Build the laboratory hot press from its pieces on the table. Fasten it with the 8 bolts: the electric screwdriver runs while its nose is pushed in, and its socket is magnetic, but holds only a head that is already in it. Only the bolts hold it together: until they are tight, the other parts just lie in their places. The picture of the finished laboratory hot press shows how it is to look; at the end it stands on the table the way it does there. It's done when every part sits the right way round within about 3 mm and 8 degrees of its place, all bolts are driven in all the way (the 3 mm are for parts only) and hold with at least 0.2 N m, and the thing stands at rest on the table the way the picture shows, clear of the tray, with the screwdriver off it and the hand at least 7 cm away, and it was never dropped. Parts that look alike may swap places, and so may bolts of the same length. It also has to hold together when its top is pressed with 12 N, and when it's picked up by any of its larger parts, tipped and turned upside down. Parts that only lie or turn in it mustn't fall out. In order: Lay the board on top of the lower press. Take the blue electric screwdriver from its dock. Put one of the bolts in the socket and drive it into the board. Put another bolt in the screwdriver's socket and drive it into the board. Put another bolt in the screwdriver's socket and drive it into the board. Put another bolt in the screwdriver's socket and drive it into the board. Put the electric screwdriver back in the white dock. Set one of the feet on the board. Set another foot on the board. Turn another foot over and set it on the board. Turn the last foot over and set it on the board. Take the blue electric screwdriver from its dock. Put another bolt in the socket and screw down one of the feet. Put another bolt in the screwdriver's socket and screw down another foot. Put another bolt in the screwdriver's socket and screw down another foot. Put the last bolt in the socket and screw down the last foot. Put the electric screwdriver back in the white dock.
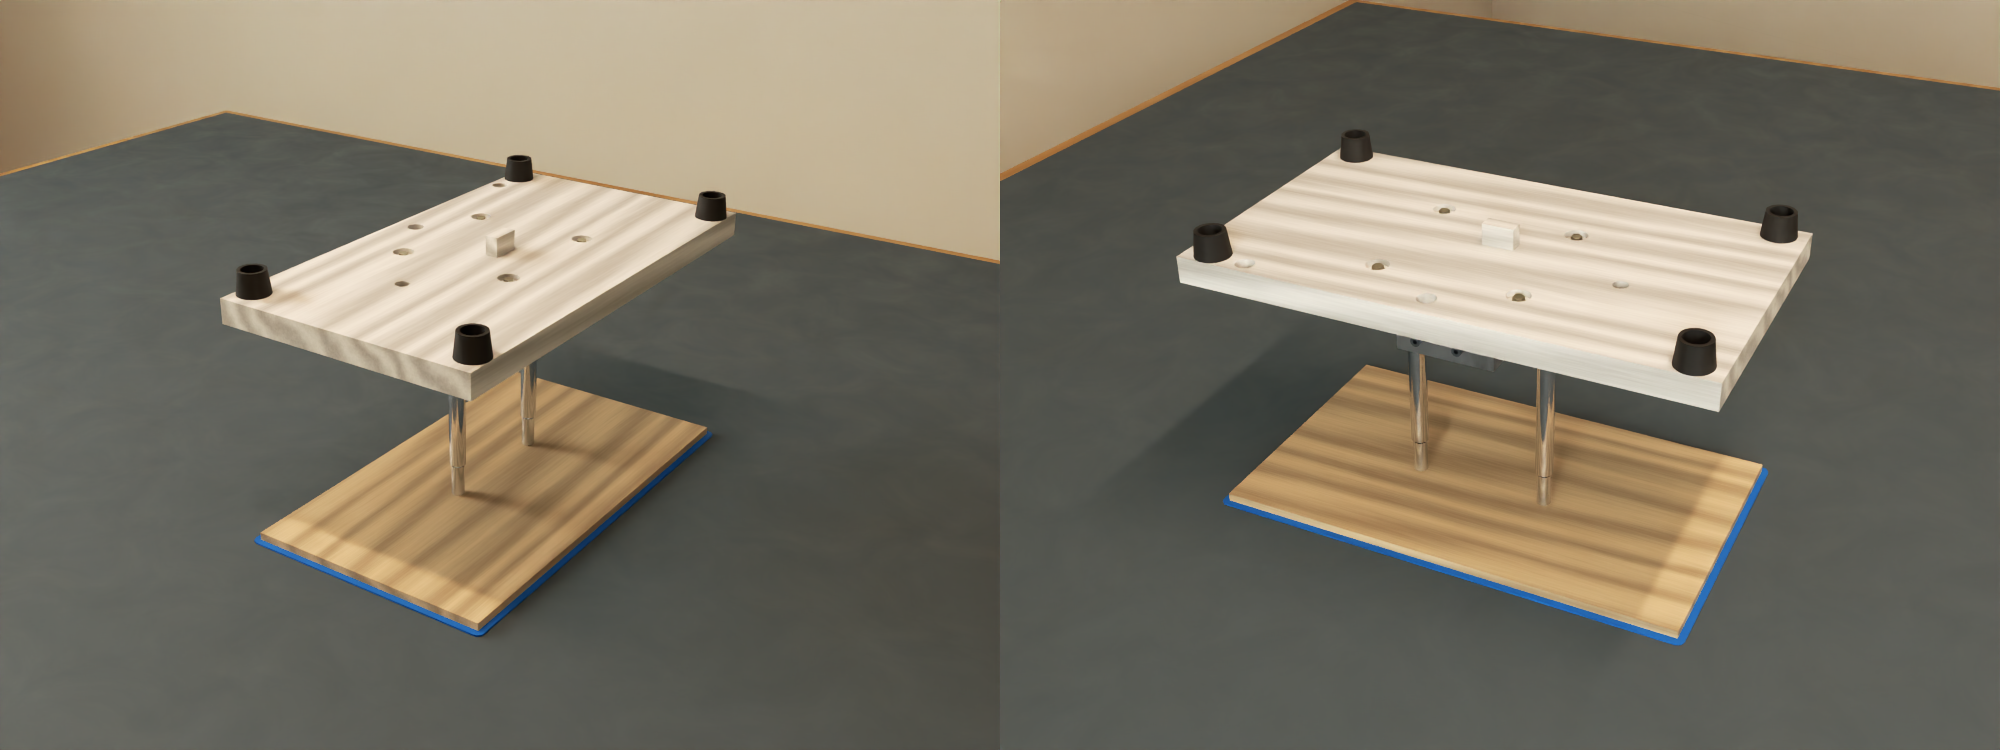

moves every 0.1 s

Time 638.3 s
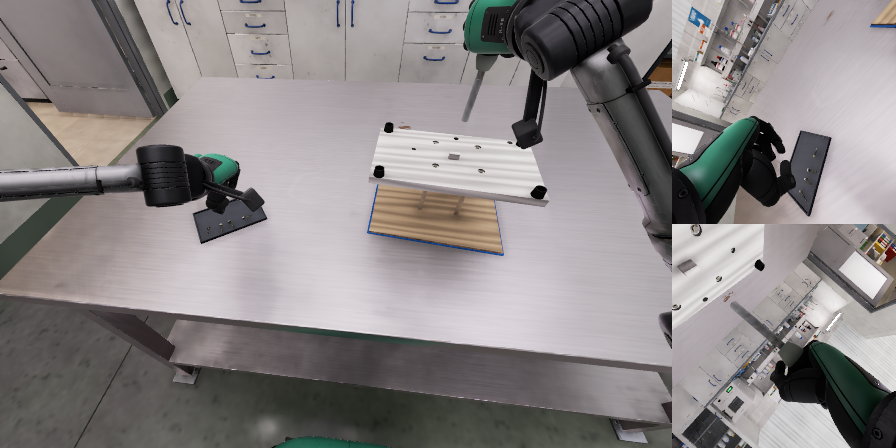C549 R562533372567510574426520564000t535563603i520537568m505536568r491532565l479530563e591570270 L443599354477595520483516403004t518467606i518439608m506457574r490460564l479461559e383528274 E507539

L499510505500486489500r500500502
L499512506500486489500r500500502
Ri501508488 L499512507500486489500
L498512507499485489500e506503507
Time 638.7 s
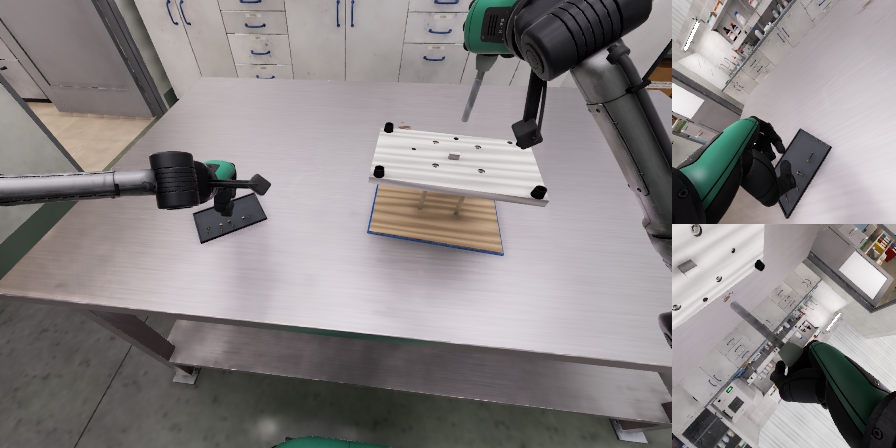C549 R562533372567510574426520564000t535563603i520537568m505536568r491532565l479530563e591570270 L443605357490598516506517402004t518467606i518439608m506456574r490460566l479461560e385531276 E507539

L498511506499485489500
Rr498508486 L498510505499486489500
L499511504499486489500
L499509505499485490500
